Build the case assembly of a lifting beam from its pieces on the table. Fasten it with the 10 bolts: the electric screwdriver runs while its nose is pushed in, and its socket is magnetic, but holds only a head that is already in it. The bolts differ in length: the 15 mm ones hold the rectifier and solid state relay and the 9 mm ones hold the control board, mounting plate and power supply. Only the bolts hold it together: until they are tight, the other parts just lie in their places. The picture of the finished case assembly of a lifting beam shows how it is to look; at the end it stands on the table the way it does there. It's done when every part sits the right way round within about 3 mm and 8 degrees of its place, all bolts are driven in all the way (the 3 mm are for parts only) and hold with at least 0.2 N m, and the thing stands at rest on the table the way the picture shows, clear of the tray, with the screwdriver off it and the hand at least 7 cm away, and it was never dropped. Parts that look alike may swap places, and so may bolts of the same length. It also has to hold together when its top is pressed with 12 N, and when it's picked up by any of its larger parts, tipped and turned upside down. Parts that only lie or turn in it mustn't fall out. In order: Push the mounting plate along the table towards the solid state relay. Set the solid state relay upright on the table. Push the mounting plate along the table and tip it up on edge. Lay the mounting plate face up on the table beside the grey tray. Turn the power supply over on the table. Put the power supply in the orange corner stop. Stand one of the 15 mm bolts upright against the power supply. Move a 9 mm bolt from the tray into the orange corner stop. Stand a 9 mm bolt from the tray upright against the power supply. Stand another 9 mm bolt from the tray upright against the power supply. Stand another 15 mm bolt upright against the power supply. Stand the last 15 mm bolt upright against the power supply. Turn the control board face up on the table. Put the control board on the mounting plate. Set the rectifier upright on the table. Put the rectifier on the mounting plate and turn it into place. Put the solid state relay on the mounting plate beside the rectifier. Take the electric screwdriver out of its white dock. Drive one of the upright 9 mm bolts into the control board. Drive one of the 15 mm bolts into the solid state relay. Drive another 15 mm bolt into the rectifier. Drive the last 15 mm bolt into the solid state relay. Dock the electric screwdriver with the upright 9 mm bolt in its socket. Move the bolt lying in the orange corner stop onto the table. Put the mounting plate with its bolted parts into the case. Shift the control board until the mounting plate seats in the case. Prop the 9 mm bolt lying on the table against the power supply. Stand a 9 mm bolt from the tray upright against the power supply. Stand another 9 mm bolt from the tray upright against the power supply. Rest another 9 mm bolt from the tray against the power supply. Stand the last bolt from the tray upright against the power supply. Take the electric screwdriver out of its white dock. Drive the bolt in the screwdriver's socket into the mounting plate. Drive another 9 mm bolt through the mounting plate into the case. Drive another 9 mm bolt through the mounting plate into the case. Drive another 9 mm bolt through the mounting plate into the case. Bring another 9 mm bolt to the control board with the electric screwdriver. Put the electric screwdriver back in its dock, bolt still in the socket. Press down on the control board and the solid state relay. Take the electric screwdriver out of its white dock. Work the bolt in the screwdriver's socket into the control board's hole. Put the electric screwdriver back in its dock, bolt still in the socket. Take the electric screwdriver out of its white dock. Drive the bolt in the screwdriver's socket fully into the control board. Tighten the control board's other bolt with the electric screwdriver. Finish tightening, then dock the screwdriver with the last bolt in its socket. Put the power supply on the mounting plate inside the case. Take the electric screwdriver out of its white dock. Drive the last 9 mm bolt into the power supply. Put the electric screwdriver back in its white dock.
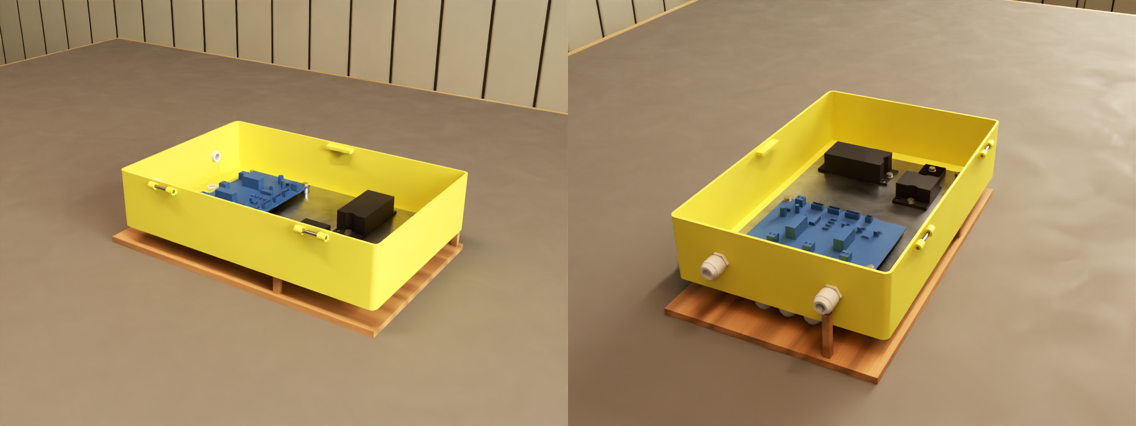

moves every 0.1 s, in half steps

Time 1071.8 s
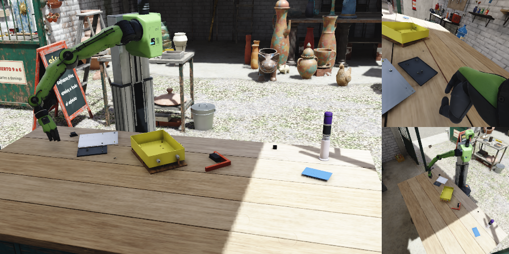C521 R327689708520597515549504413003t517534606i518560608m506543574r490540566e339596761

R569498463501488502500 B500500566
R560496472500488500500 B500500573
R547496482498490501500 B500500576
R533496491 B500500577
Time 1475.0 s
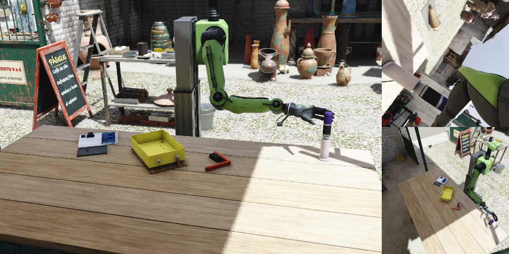C521 R647660671550510414586507551096t515488623i521606624m504606625r487607622e534646724

R531514448501514502500
R533516443501514502500
R527514445501512502500
R520510453500510500500
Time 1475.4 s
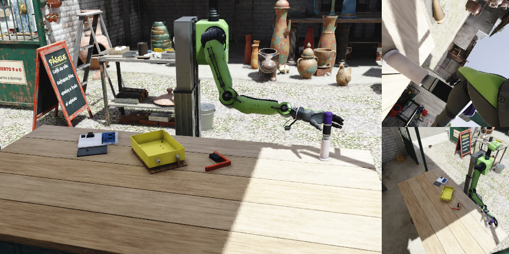C521 R653663660542511410590508543096t515488623i521606624m504606625r487607622e547645725

R513508463500508500500
R510508473
R508504481500504500500
R505504487
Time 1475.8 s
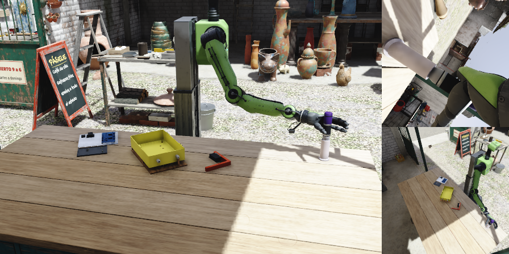C521 R655665654538511408592507539096t515488623i521606624m504606625r487607622e553642725

R504502489500502500500
R503502492
R502500495
hold
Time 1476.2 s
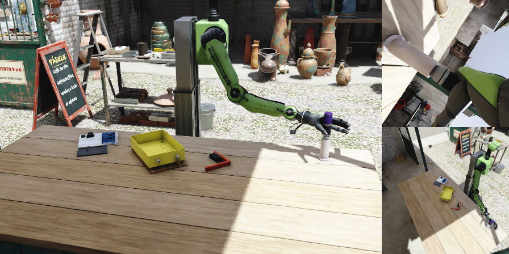C521 R656665651537510408592507538096t515488623i521606624m504606625r487607622e556641725

hold
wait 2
Rt501501500i500495502m500499500
Rt506516504i501470501m500482500r500493501
Rt513538502i500439481m501451486r501462497
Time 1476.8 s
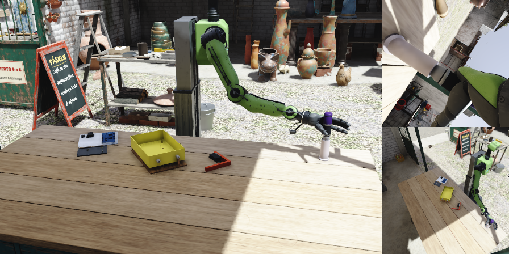C521 R656665651537510408592507538092t516492624i521596627m504602625r487605622e556641725

Rt514558491i499441450m501438458r502432467
Rt513558478i498472442m501456446r502442441
Rt507535481i500496462m500484458r502472446
Rt503517487i501505486m500498479r501498469
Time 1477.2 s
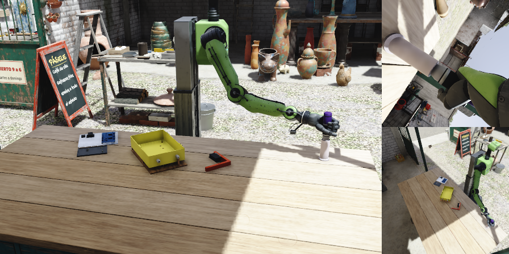C521 R656665651537510408592508538000t533556610i520538577m505540577r490535573e555641725

Rt500508491i500503488m500501487
Rt500509491i500504488m501501486r500504485
Rt499507494i501504486m501502485r500505485
R501498502t501508494i501506486m501503485r500506484
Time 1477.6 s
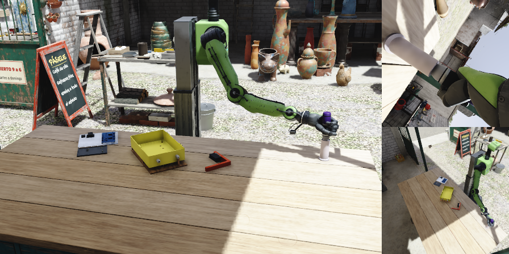C521 R655665651537510408592508538000t534560603i520537576m505538575r490533571e555641725

R503492501i501506484m500504484r500508485
R503484501i501508484m500505483r500508483
R502468504502502499500t500508495m500505482r499509483
R501450502i501507484m500506482r499509481
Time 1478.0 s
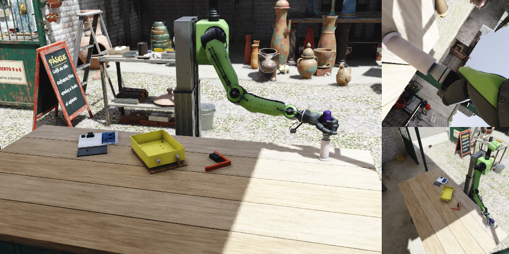C521 R656663651537510408592508538000t535562602i520537575m505537574r491533570e554641724

R498436501501502497500t500509495i501507483m500508483r499510482
R498428501501504497500t500509495m500508482r500509481
R498422501t500510495i500507482
R498424501499504498500i500507483
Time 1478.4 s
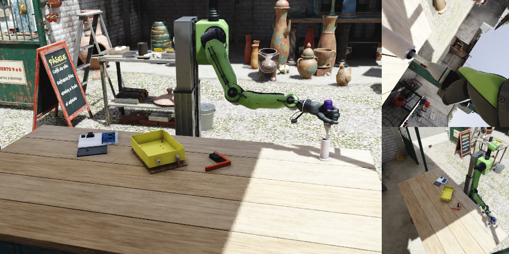C521 R655649651535510407593507535000t535562603i520537574m505537574r491533570e552639721

R500434500500504500500t499511494m500507481
R500448500502504499500i501507482r499509481
R500460500502504499500t499512493m500507480r499509480
R500472500t499513492
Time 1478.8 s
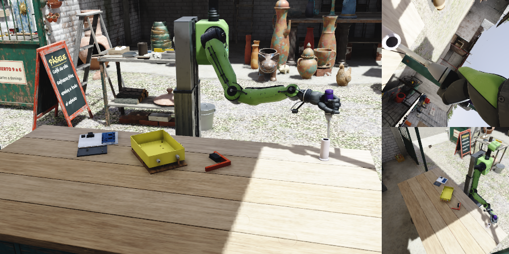C521 R655638651532509406594507533000t535562604i520536574m505537573r491532569e551637719

R498486501r500510480
R499494503t498513491i501507481m500507480r500510479
Rm500507479
hold
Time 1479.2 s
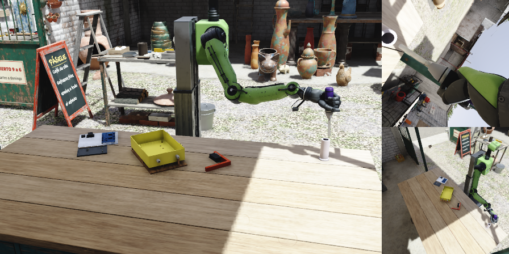C521 R655636650531509405595507532000t535563603i520536574m505536573r491532569e552637718

Ri500507481r499510478
Ri500507480m500508479
R500500504503500501500m500508478
hold
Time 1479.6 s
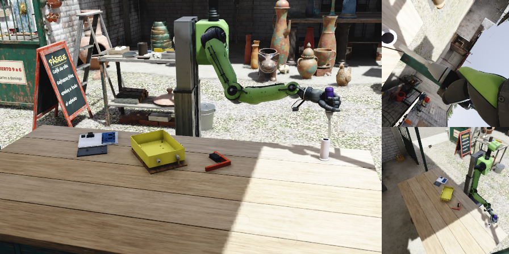C521 R655636650531509405595506532000t535563603i519536573m505535572r491531568e552637718

Ri501507480
hold
hold
Rm500508478
hold
Rr500511478
Rt498512492i501507479
hold
hold
Rt497512493
hold
Rr499511478
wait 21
Rt498512492
hold
Ri500507479
hold
hold
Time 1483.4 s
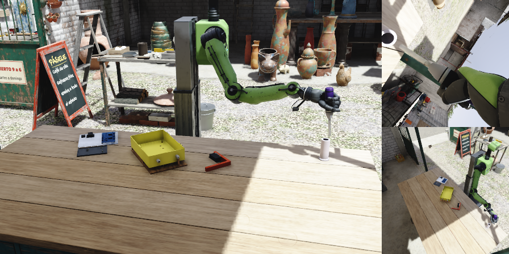C521 R655636650531509405595507532000t535563604i519535573m505535572r491530568e552637718

hold
Ri501507479
R498496505
R498490505
R497482504503502501500
R497478504
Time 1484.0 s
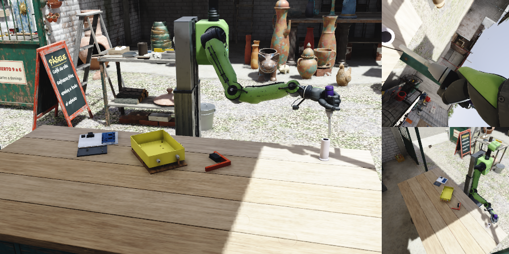C521 R655634650530510405595506531000t535563604i520535573m505535572r491530568e552636718

R500472504500502500500
R500470504500502500500
R499474503
R497486504503502501500
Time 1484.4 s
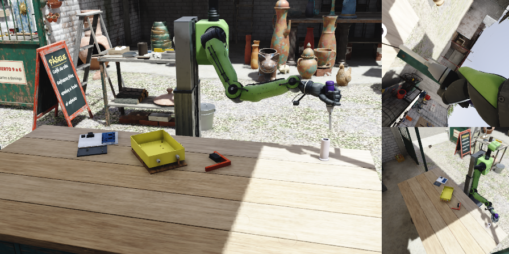C521 R655629650529509405595506529000t535563604i520535573m505535572r491530568e552635717

hold
R500498504
hold
Rr500511479
R499500503 B500500498
R490500498 B500500490
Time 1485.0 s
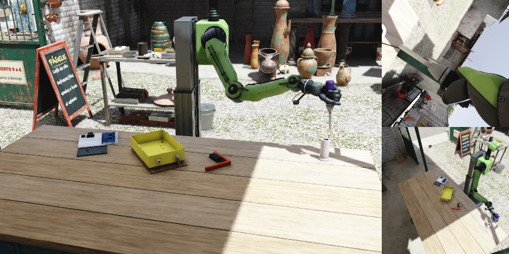C521 R654628650528509405596506529000t535563604i520535573m505535572r491530568e552635717

R473500484503504501500 B500500479
R452500468503506501500t497512493 B500500466
R436500459503508501500 B500500456
R433498461503508501500 B500500446
